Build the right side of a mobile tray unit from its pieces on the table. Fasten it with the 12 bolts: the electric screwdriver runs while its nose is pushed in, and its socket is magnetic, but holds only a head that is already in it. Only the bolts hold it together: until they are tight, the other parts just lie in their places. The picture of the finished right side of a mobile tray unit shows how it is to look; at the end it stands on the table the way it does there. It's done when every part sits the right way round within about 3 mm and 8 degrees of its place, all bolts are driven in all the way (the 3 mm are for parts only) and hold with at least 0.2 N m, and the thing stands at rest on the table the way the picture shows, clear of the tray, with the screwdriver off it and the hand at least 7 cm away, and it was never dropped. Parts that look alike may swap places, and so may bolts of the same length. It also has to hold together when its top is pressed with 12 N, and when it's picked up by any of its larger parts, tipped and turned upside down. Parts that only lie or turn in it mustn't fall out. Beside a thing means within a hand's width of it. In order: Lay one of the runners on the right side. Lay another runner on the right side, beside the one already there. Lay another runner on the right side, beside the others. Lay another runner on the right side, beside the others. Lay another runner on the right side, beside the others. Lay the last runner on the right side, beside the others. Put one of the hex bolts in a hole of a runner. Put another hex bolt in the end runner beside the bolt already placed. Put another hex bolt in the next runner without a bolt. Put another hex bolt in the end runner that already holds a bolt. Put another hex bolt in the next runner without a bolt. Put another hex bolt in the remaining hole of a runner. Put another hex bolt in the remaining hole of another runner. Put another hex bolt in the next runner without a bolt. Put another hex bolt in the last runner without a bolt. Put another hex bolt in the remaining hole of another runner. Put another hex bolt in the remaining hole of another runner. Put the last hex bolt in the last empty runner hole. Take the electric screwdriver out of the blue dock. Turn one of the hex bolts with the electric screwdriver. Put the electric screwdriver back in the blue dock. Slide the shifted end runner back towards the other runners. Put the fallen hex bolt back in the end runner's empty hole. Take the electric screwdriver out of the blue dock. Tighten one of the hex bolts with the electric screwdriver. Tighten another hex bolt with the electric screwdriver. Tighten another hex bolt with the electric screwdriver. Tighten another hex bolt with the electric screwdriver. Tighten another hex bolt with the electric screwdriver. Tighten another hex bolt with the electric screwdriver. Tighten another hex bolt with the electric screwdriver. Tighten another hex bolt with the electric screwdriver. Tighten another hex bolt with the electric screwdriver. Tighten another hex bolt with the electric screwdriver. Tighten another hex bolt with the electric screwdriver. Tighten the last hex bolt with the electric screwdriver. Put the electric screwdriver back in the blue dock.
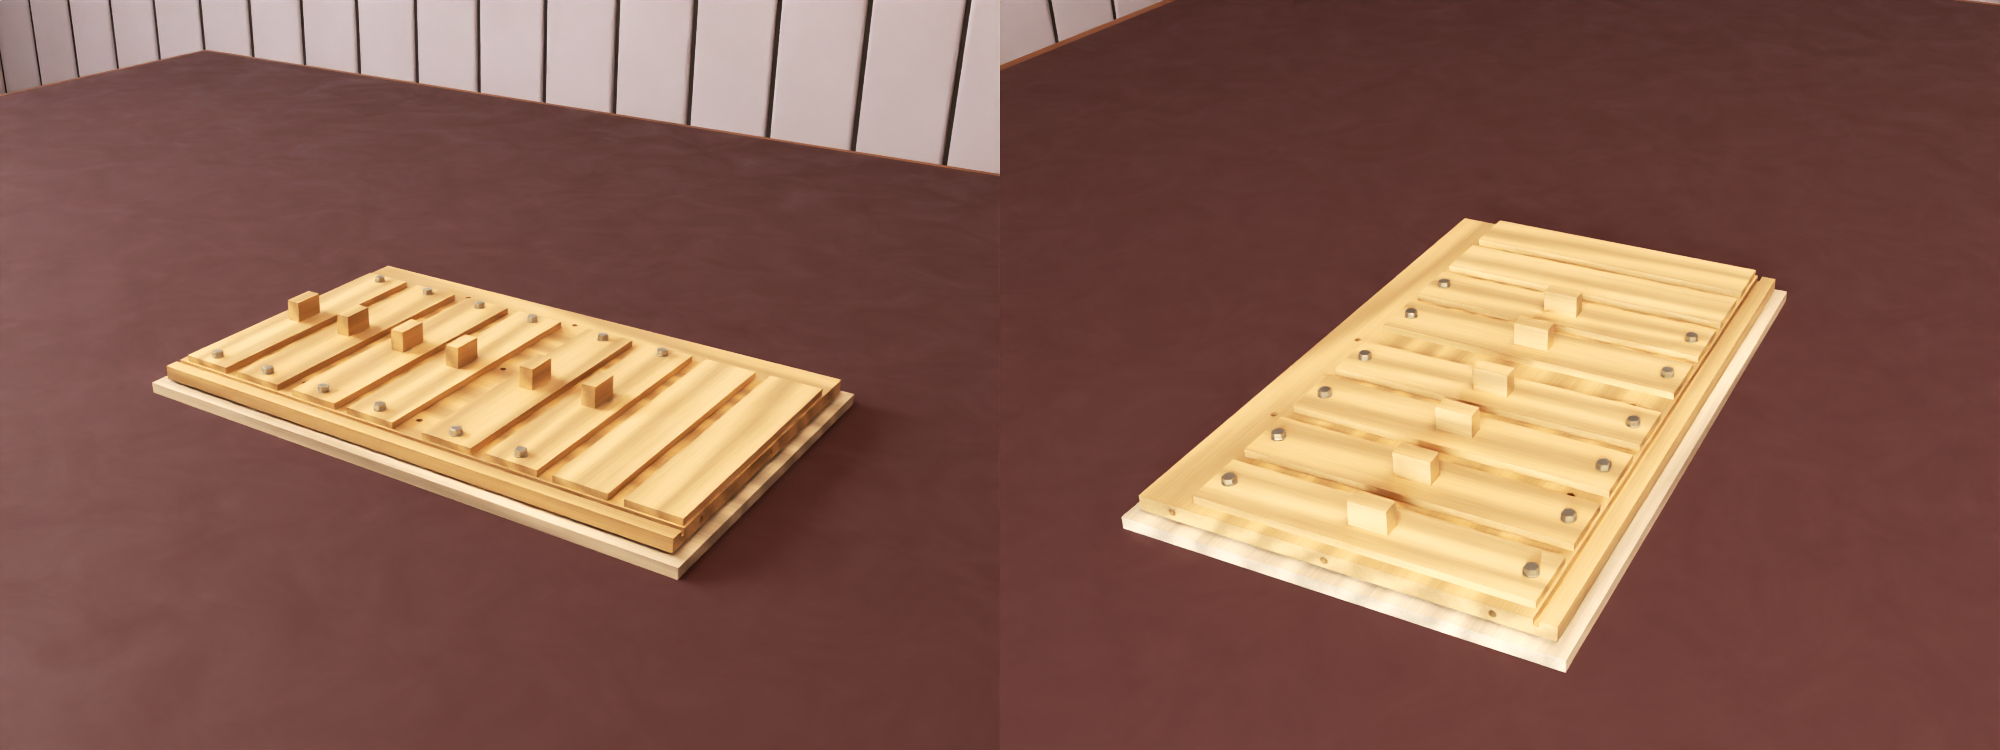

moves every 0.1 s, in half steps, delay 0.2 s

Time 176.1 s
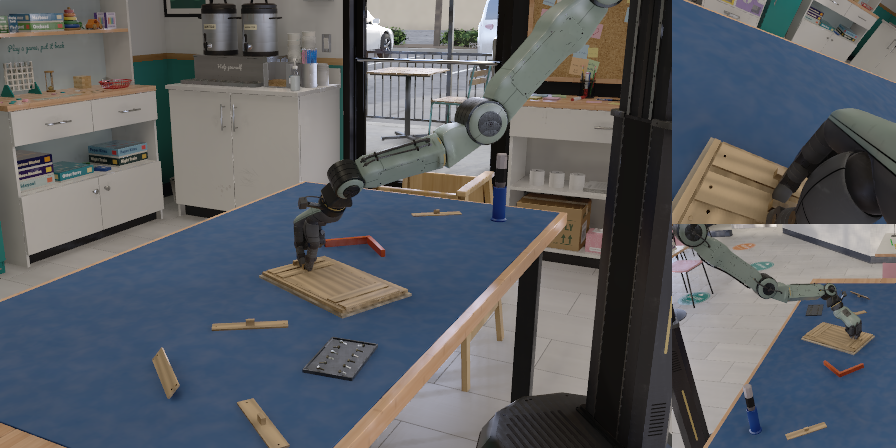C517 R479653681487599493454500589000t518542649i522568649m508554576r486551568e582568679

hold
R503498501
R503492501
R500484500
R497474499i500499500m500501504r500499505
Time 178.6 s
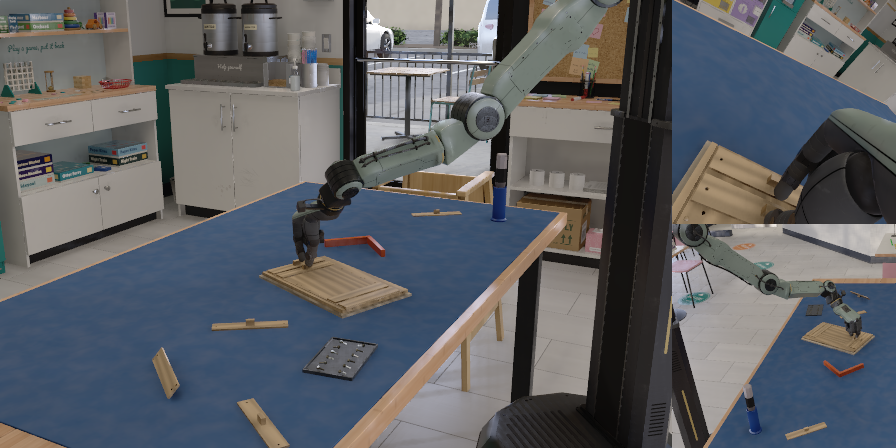C517 R479650681491599505452491588003t519540648i521573650m507552589r486548580e579564675

R500506500t500504500i500496500
Ri500495500
Rt500504500i500495500
Rt500504500i500495500
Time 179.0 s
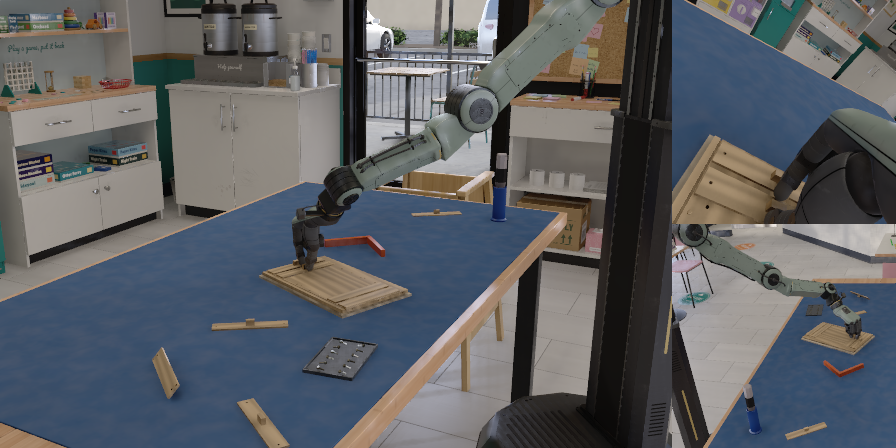C517 R479653681491599507452490587001t519541649i521571650m507552589r486548580e575560674

Rt500501499i500498499
Rt501506498i501493497m500500499r500500499
Rt501512497i502487496m501500496r500500496
Rt501514496i502487496
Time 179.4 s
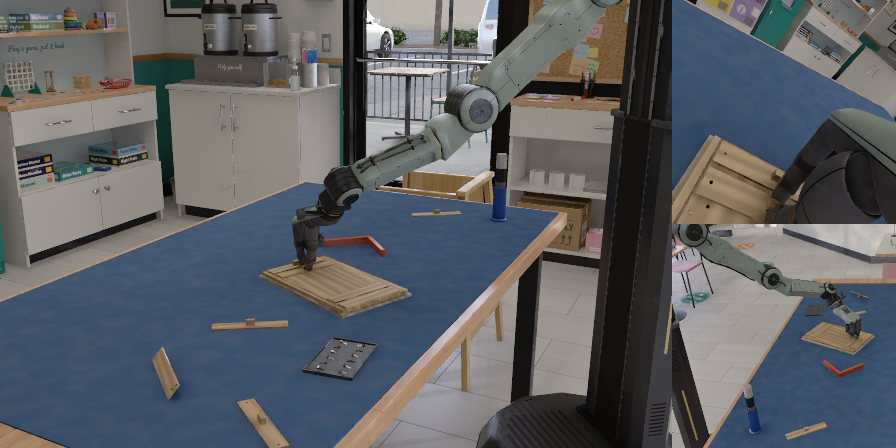C517 R479653681491599507452490587000t519544649i522567651m507552589r486548580e575560674

Rt502514496m500500496r500500496
Rm500500496r500500497
R500498500m500500496r500500497
R500494500t502515495m500500496r500501497
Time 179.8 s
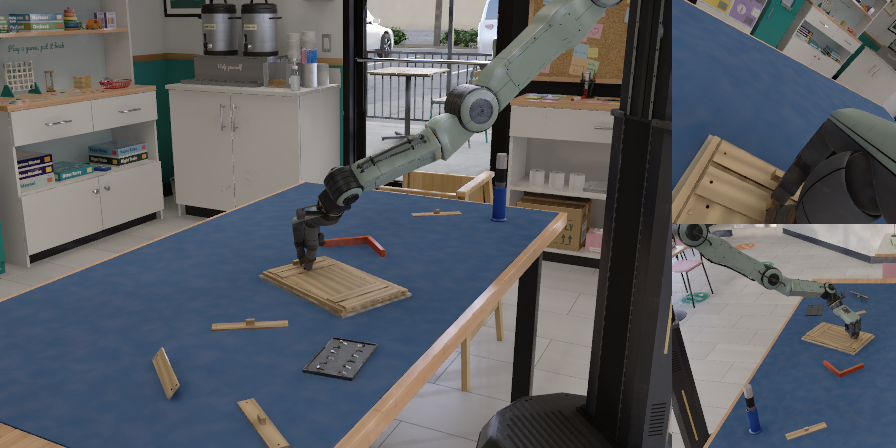C517 R479652681491599507452490587000t519544649i522565650m508552585r487548575e575561674

R500492500m500500496r500501497
R500492500m500500496r500501497
R500494500r500501497
Rm500501498
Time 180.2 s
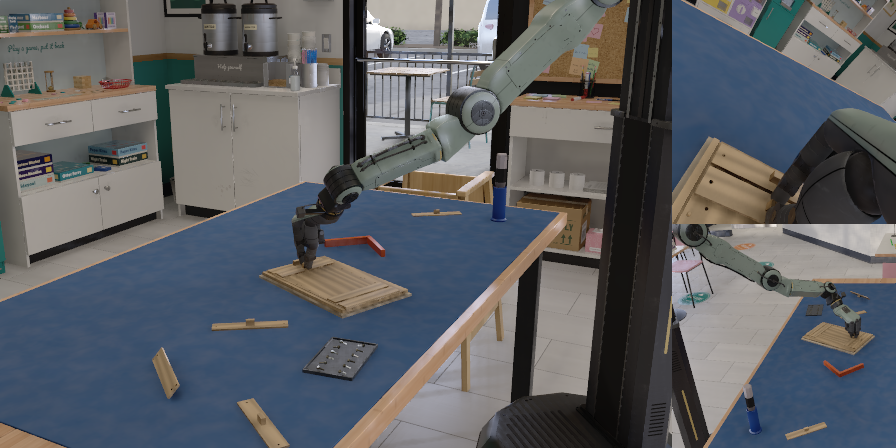C517 R479651681491599507452490587000t519545649i522565650m508552580r486549571e577562674

Rr500501498
Rm500502498r500502499
Rm500501499
hold
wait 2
